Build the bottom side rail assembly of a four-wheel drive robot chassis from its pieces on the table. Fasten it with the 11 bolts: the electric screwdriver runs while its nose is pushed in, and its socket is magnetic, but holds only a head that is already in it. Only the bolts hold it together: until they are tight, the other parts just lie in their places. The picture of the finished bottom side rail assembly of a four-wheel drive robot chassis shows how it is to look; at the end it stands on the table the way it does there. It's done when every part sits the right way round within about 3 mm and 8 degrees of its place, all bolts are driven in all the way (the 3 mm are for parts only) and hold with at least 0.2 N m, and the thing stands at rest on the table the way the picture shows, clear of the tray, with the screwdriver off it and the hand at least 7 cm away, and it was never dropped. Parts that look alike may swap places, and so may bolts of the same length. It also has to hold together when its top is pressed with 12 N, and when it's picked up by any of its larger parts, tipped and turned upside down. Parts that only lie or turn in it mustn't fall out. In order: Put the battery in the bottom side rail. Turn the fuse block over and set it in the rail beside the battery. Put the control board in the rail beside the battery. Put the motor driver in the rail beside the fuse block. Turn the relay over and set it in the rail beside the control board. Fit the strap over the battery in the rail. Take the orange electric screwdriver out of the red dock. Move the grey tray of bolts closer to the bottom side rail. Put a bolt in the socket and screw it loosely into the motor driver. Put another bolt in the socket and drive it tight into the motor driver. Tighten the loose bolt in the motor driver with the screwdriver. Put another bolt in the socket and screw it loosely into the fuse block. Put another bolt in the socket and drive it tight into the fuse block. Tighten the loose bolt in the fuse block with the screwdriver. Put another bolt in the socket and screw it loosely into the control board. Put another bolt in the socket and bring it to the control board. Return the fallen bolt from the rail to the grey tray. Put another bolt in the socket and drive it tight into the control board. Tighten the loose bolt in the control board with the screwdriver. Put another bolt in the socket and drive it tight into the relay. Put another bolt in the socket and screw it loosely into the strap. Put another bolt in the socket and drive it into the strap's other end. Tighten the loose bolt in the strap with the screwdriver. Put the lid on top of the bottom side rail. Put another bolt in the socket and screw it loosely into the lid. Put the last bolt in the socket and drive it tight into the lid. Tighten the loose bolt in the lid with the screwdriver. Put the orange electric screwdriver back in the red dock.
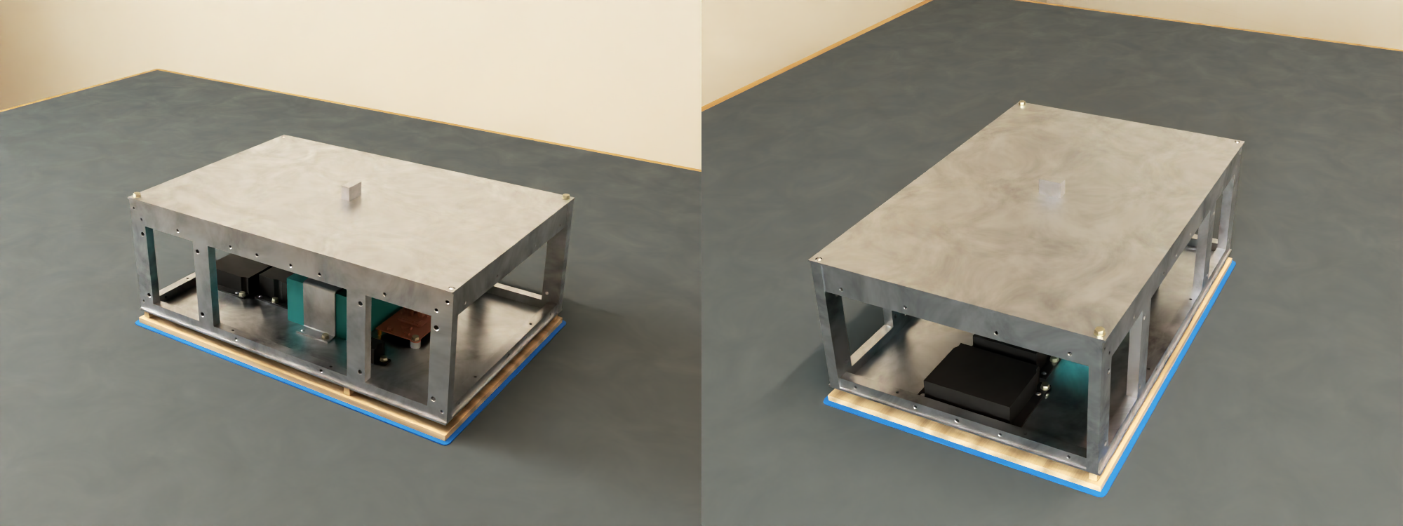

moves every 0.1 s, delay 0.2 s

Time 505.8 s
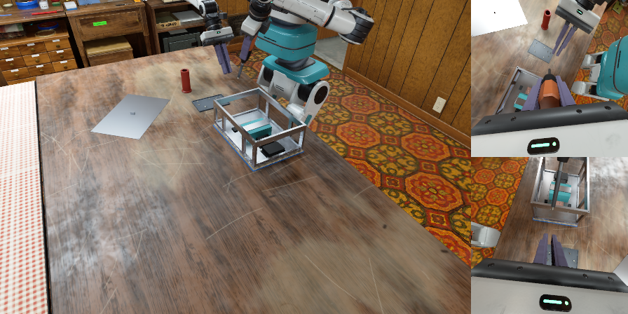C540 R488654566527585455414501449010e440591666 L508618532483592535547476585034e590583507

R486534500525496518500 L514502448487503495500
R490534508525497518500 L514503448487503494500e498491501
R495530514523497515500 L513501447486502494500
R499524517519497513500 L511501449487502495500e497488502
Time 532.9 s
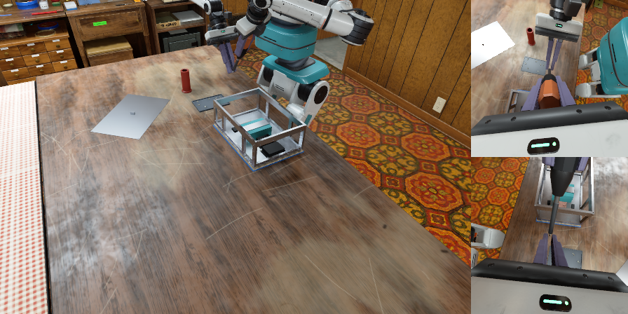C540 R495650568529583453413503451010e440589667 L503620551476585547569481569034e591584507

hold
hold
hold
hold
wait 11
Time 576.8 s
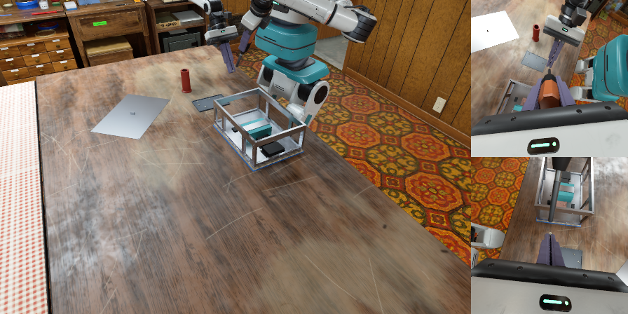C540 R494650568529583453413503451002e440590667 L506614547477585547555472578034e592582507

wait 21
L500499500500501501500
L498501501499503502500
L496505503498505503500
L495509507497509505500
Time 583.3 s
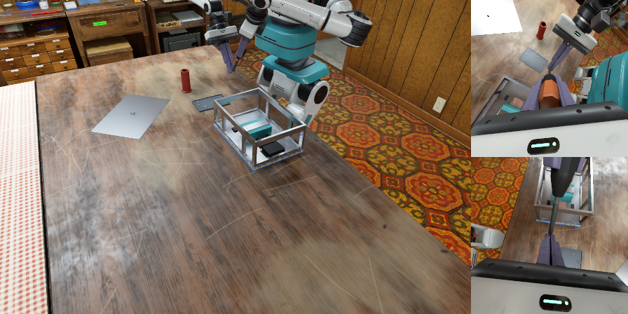C540 R494650568529583452413503452002e440590667 L503621551477585547539463584034e590586507

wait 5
R500500501500500500514
R501501500500500500508
hold
R500500500
hold
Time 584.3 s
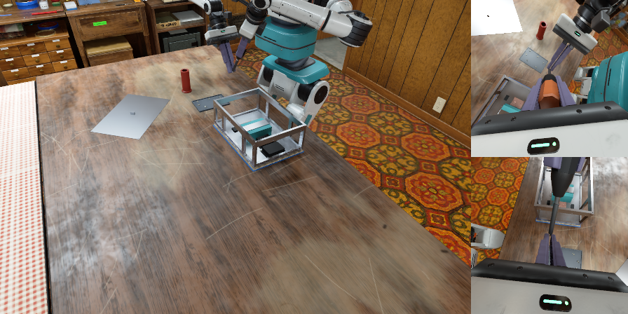C540 R495650568529583452413503452016e440590667 L503621551477585547539464585034e590586507

hold
hold
hold
hold
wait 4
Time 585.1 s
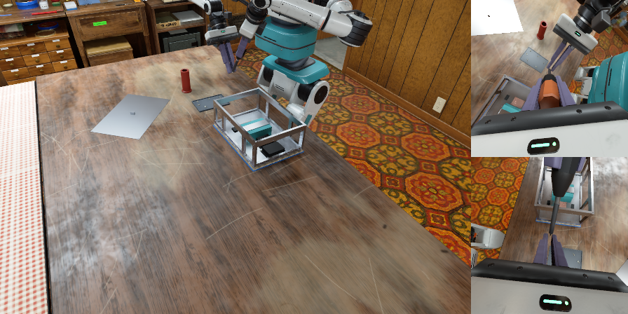C540 R494650568529583452413503452010e440590667 L503621551477585547539464585034e590585507

hold
hold
hold
hold
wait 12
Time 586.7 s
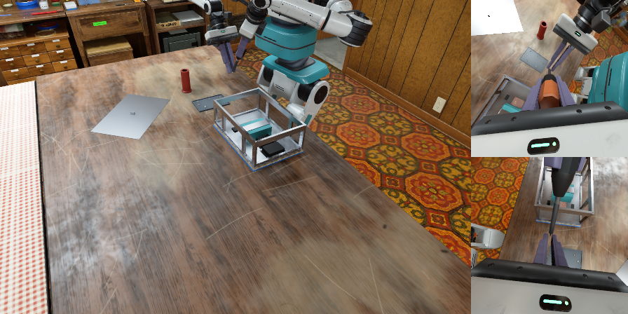C540 R494650568529583452413503452010e440590667 L503621551477585547539464585034e590585507

hold
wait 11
R500499501
R499496503 L501496499
R497492504501501500500 L502493496
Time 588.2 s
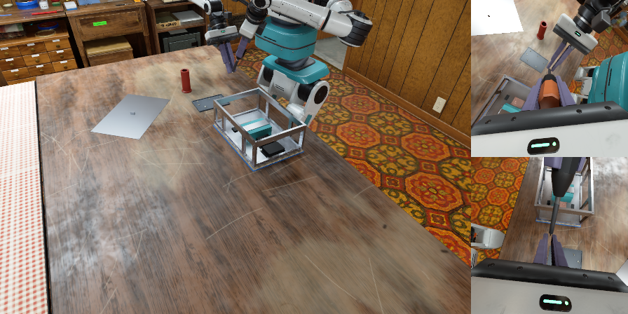C540 R494650568529583452413503452010e440590667 L503621551477585547539464585034e590585507

R492495504505508495500 L503491488497501499500e500491500
R488501502510517490500 L504492478493502498500
R485510498514526486500 L504497468488504496500
R484516494517532483500 L505502460484505494500
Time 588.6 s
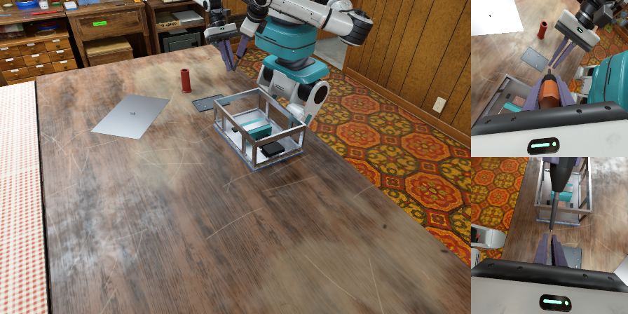C540 R493648570529584453410507456010e439588669 L503618548477586545539465585034e590584507

R483518493519534483500 L504501455481506493500
R484519493519535483500 L504501454480507493500
R484519493519536485500 L503502454480507493500
R483520493519536486500 L503504456482506493500
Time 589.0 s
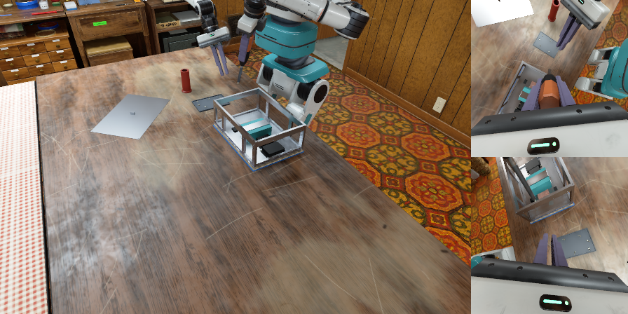C540 R485655568531587463408537511010e440591663 L505619530489597523545484588034e583578508

R483519493519537487500 L502515467487505494500
R484518493519537488503 L502524481492503496500
R484517493519537489503e506500481 L501529492
R483518495520537490503 L500530497
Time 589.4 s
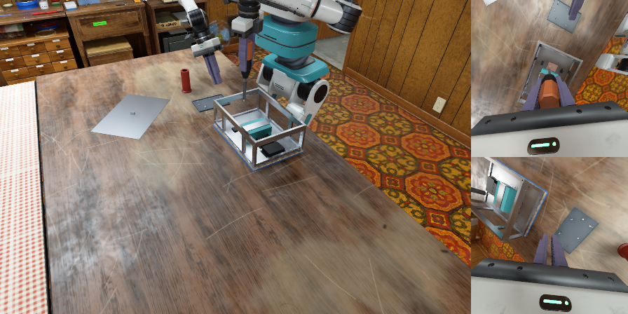C540 R478663565532590471439543567010e442593656 L506624514499600501551499586034e580577508

R482518494519537491496 L500531500e505510499
R484518494519537492500e509503479 L500532501
R485516494518534494500 L499527501
R487513494515530496500 L500522500
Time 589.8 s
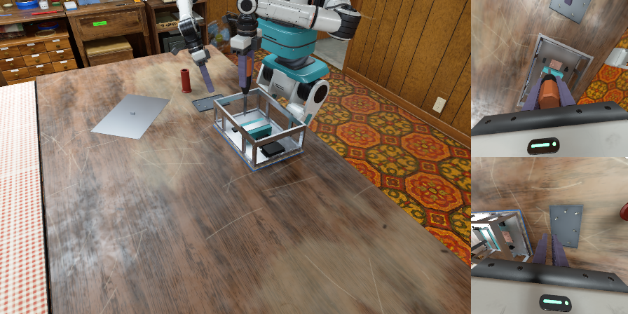C540 R470672562533593480493523597012e446595647 L506638512500600500551500586034e581582508

R492512497511522497500 L500516500
R494507498507513499500 L500509501
R497503499503506500500 L500504501
hold
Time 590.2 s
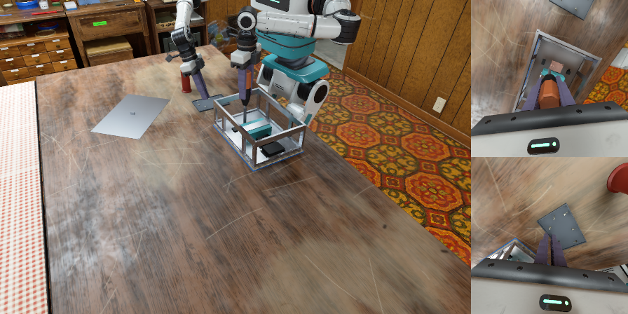C540 R466677560532594487532502595008e449596640 L506647512500600500551500586034e582585508

hold
hold
hold
hold
hold
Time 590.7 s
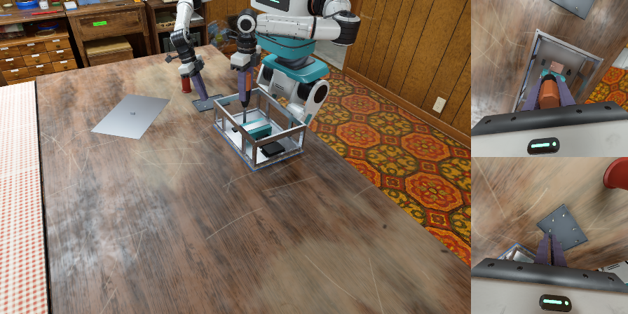C540 R465677560532594487535501594008e449596640 L506648512500600500551500586034e582585508

hold
hold
hold
hold
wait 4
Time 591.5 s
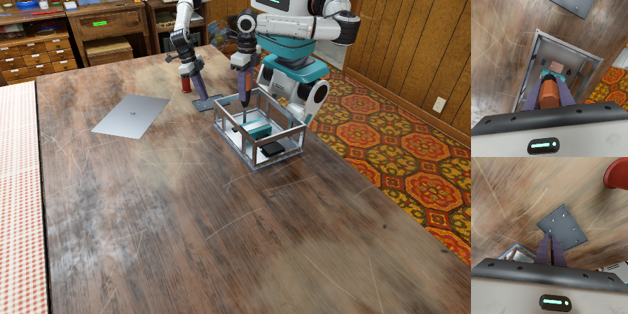C540 R465677560532594487535501594008e449596640 L506648512500600500551500586034e582585508

hold
hold
hold
hold
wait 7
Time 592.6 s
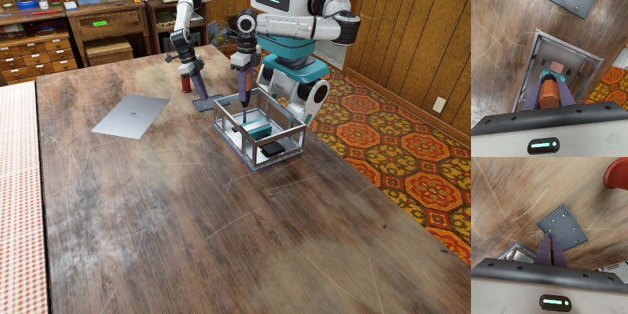C540 R465677560532594487535501594008e449596640 L506648512500600500551500586034e582585508

hold
hold
hold
hold
hold
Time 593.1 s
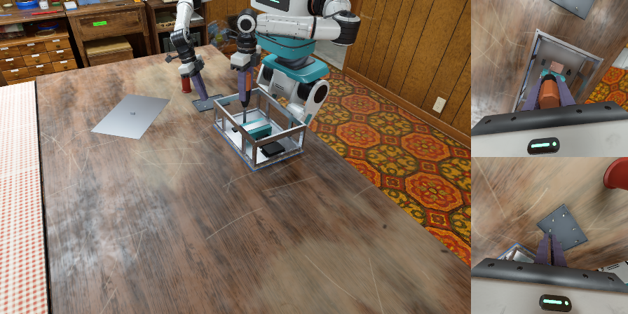C540 R465677560532594487535501594008e449596640 L506648512500600500551500586034e582585508

hold
hold
hold
hold
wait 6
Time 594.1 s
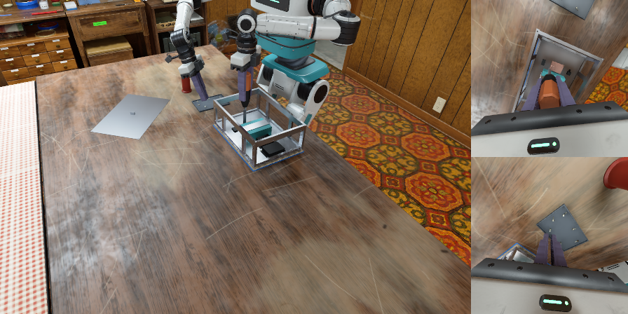C540 R465677560532594487535501594008e449596640 L506648512500600500551500586034e582585508

hold
hold
hold
hold
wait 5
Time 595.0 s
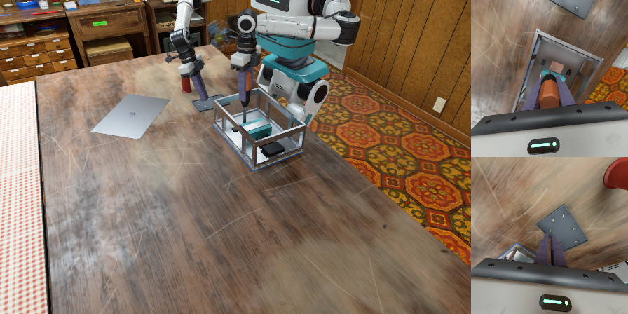C540 R465677560532594487535501594008e449596640 L506648512500600500551500586034e582585508

hold
hold
hold
hold
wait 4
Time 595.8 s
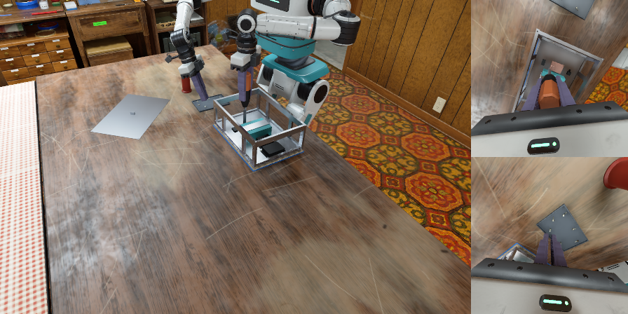C540 R465677560532594487535501594008e449596640 L506648512500600500551500586034e582585508

hold
hold
hold
hold
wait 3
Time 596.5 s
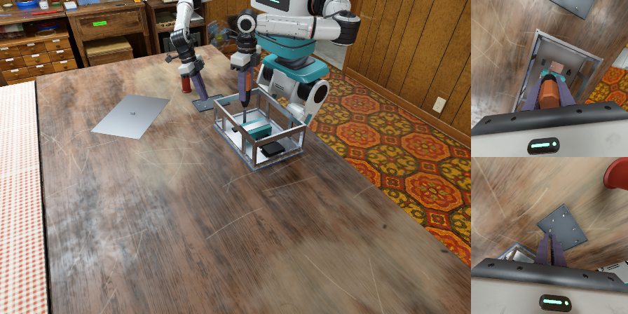C540 R465677560532594487535501594008e449596640 L506648512500600500551500586034e582585508

hold
hold
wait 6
R500501500 L500499500
R501502500 L501501500
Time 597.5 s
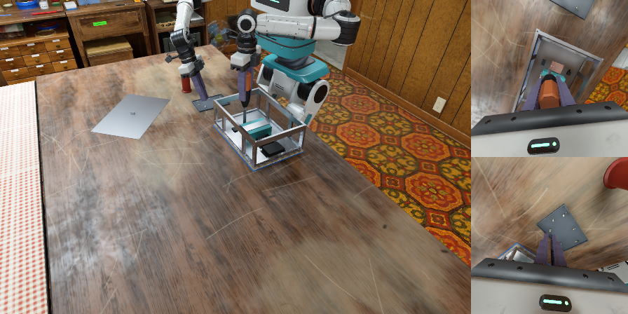C540 R465677560532594487535501594008e449596640 L506648512500600500551500586034e582585508

R502504499 L502502500
R503506499 L501502500
R503508499500499500500 L500501500
R503510499 L499500501
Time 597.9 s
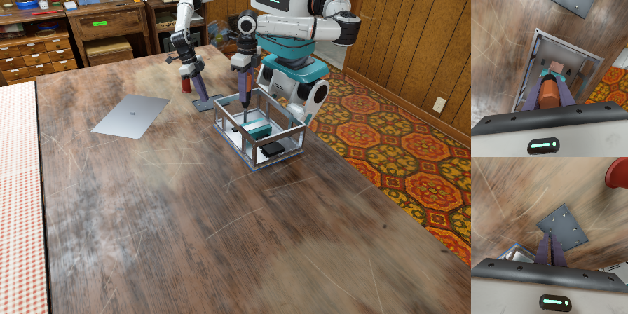C540 R466679560532594487535501594008e450596640 L507649512500600500551500586034e582585507

R503510499
R504509500500499500500
R503506500 L500499499
R502504500
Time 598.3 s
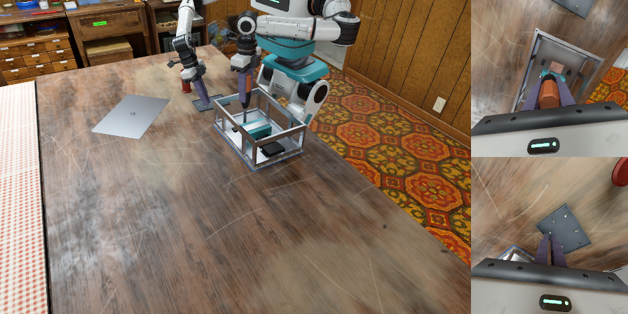C540 R468683559532594488533501594008e451599638 L506649513500600500551500586034e582586507

R501504500 L501499500
R501504500 L501499501499500500500
R501503500 L501499501
R501502500
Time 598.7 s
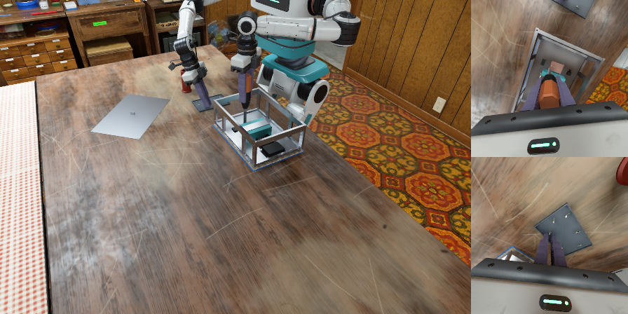C540 R468685559532594488533501594008e451600638 L507649512500600499551501586034e582586507

R501503499 L500499501
R501503499 L500500500
R501502500
R501502500 L500500500
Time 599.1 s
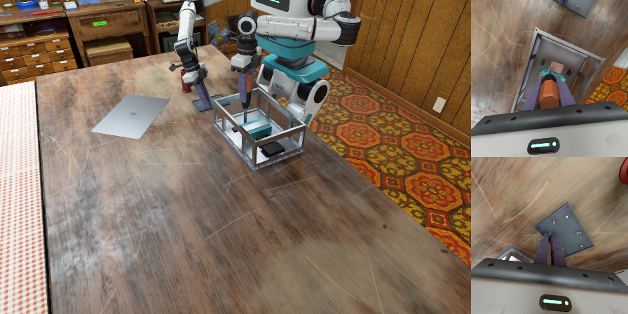C540 R469686559532594488533501594008e452601638 L507650513500600499551501586034e582586507

L500500500
R501502501
hold
hold
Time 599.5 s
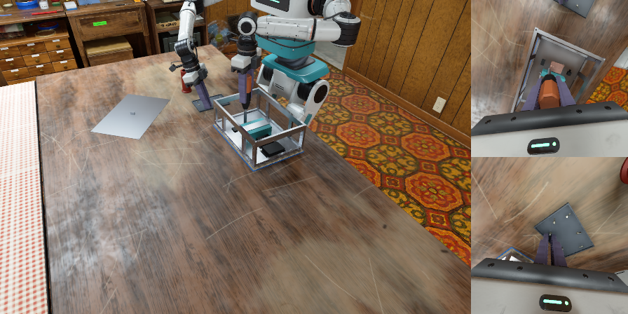C540 R469686559532594488533501594008e452601638 L507650513500600499552501586034e582586507

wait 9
L499499500
hold
L499499501
hold
L499500501
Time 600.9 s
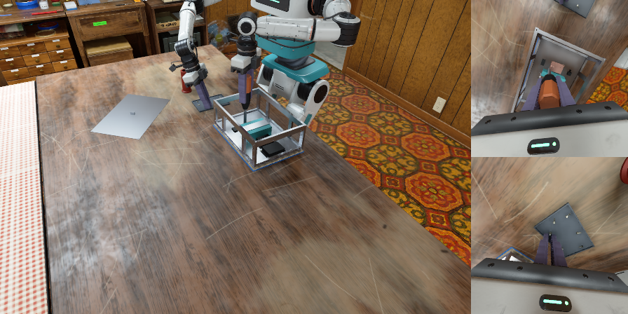C540 R469686559532594488533501594008e452601638 L507650513500600499551501586034e582586507

L499500500
hold
L500499499
L501499500
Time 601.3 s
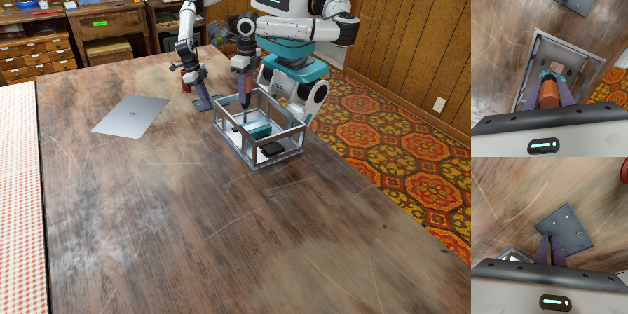C540 R469686559532594488533501594008e452601638 L506650513501600499551501586034e581586508

L501500500
hold
L500500500
hold
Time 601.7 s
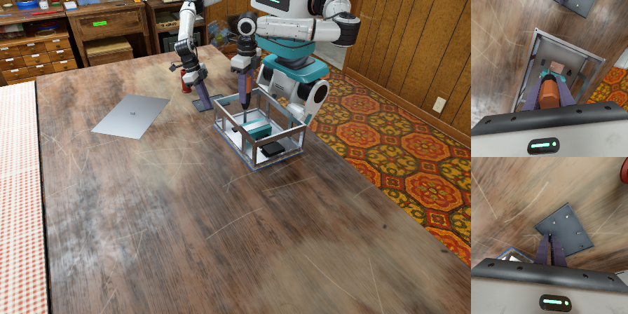C540 R469686559532594488533501594008e452601638 L507650513500600499551501586034e582586507

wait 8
L499501500
L499502500
L500503500
L500504500
L500504499
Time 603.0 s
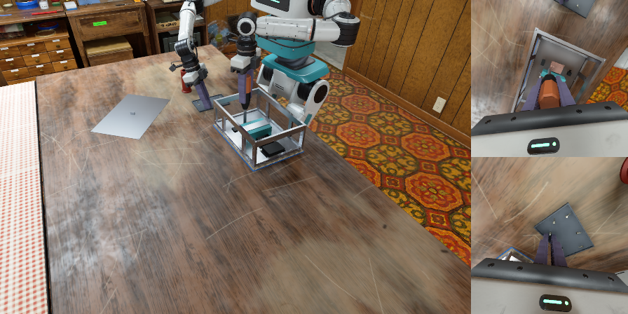C540 R469686559532594488533501594008e452601638 L506650513500600499551501586034e581586508

hold
hold
hold
hold
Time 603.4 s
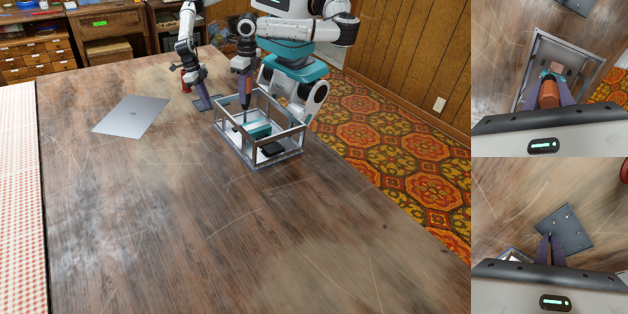C540 R469686559532594487533501594008e452601638 L506651513500600499551501586034e582586507

hold
L500503500
hold
hold
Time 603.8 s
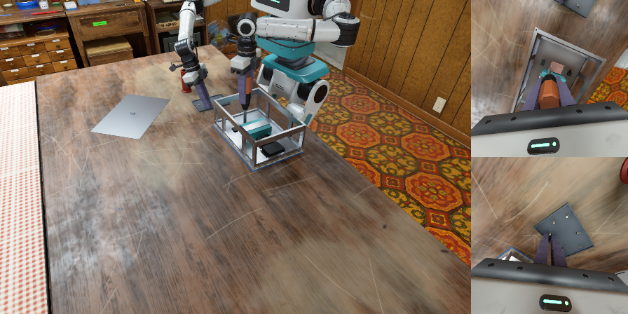C540 R469686559532594487533501594008e452601638 L506651513500600499551501586034e582586508

hold
hold
hold
hold
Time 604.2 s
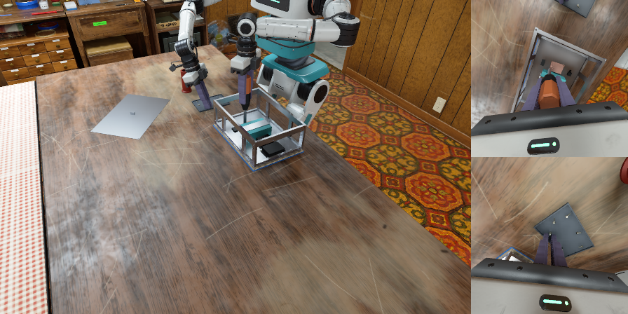C540 R469686559532594487533501594008e452601638 L506651513500600499551501586034e582586508

hold
hold
hold
hold
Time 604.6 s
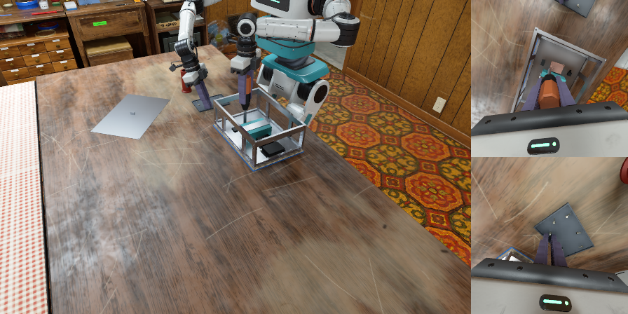C540 R469686559532594487533501594008e452601638 L506651513500600499551501586034e582586507

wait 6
R501502500500500499492 L500501499
L500498500
L500494500
L500490500
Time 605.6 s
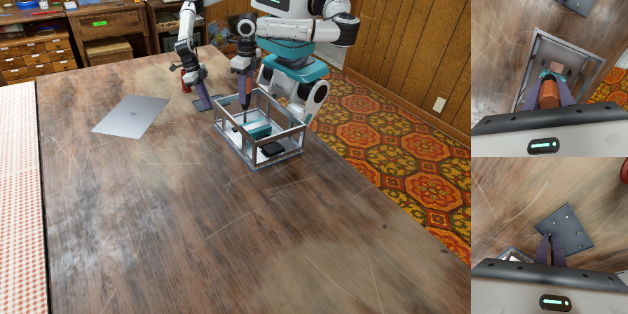C540 R469686559532594487533501594008e452601638 L506651513500600499552501586034e582586507

L500483499
L501479500
L501479500
L500483500
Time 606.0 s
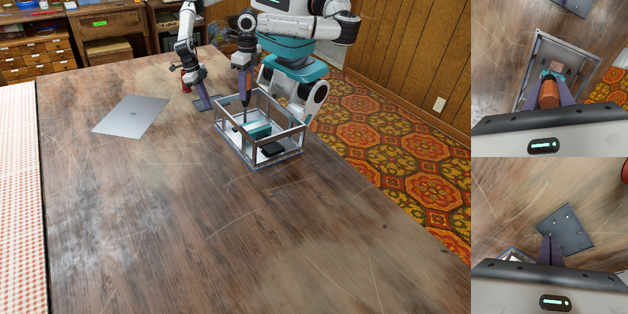C540 R469686559532594487533501594002e452601638 L507645512500600499551501586034e582584508

L500489500
hold
hold
hold
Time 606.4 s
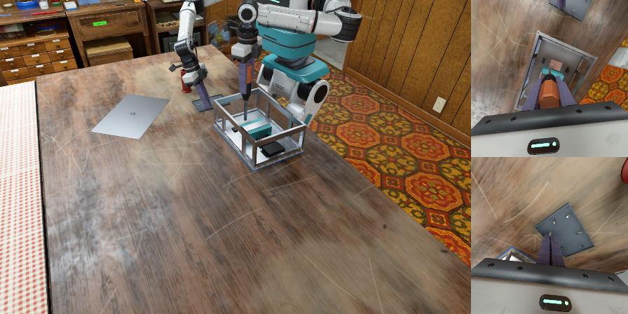C540 R469686559532594487533501594002e452601638 L507640512500600499552501586034e582582508

hold
hold
hold
hold
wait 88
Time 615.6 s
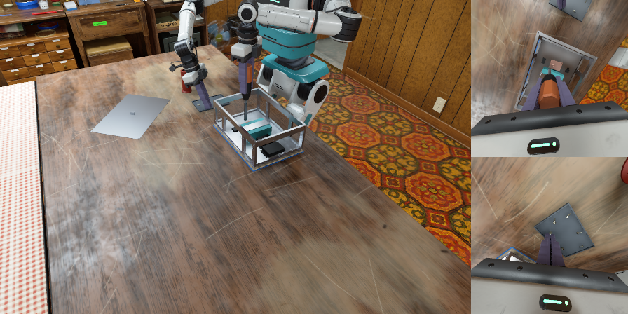C540 R469686559532594487533501594002e452601638 L507640512500600499551501586034e582582508

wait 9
R501501501 L499498501
R501498501 L499496501
R500492501 L500492500
R500482501500499500500 L500488499
R502475502498495501500 L500484499
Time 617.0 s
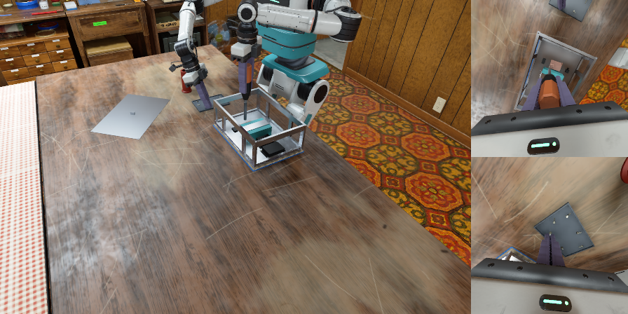C540 R469686559533594488533501594002e451600638 L507640513500600499551501586034e581582508

R507476503492483503500 L500478500
R511480505487471505500 L500473502
R514482505484465506500 L499470506502500501500
R514484505484464507500 L500470511505500502500
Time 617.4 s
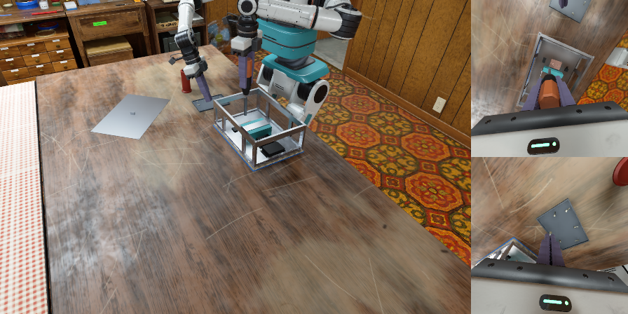C540 R471676560532594486516510598002e448595643 L507632512500600499551501586034e581579508

R515484506484464508500 L500474520508500504500
R515484506484463509500 L500480528511500506500
R515484506484463510500 L499486533514500507500
R515484506484464510500 L498491535515500507500
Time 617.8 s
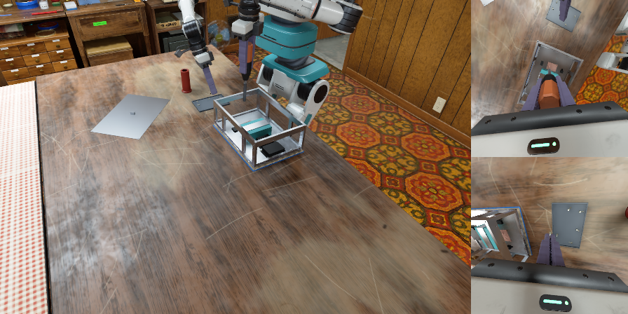C540 R477669562530593480461531587002e445592649 L506620519495600508552495585034e582576508

R515484506485464510500 L499492536515500507500
R515484507485464511500 L500491536515501507500
R515484507485464512500 L500491531514501507500
R516484507485464513500 L500494526512500506500
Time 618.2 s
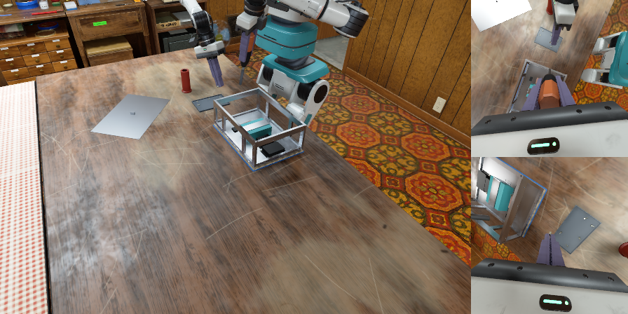C540 R483663564528592474422538550002e443591653 L506617532486595527553484584034e586579508

R515484506486464514500e498490507 L500495520509500504500
R515484506487465514500 L500495515507500503500
R512487506488469512500 L499496510505500502500
R510489504490475510500 L499498506503500501500
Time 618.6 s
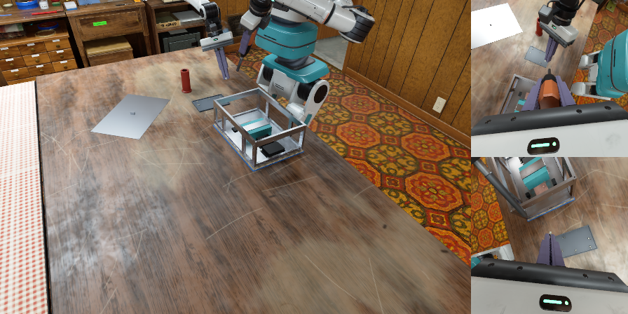C540 R489656567525591468403524493002e442588657 L506614544479588543555475580034e591583507

R507493503494483507500
R505496502497490505500
R502498501498495502500 L501499500
hold
